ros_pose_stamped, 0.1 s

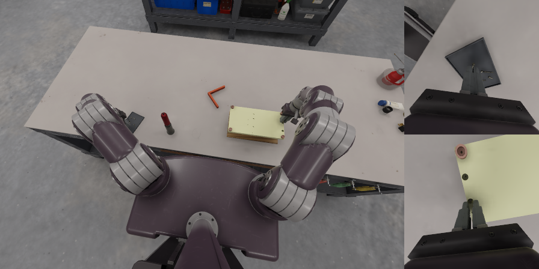R 518 -373 110, -1 4 -100, 0 100 4, 11. L 378 533 37, 10 -15 -98, 82 58 0, 2. Base. Camera 2 11 937, 39 6 -92, 16 -99 0
right_pose: {position: {x: 0.5183, y: -0.3734, z: 0.1100}, orientation: {x: 0.001, y: -1.000, z: -0.019, w: 0.006}}
right_gripper: {position: 0.0110}
left_pose: {position: {x: 0.3783, y: 0.5326, z: 0.0372}, orientation: {x: 0.459, y: 0.884, z: -0.042, w: 0.078}}
left_gripper: {position: 0.0016}
base: {forward: 0.0000, left: 0.0000, turn_left: 0.000}

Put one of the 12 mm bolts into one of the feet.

right_pose: {position: {x: 0.5182, y: -0.3736, z: 0.1100}, orientation: {x: 0.001, y: -1.000, z: -0.019, w: 0.005}}
left_pose: {position: {x: 0.3805, y: 0.5135, z: 0.0819}, orientation: {x: 0.414, y: 0.905, z: -0.057, w: 0.077}}
left_gripper: {position: 0.0003}
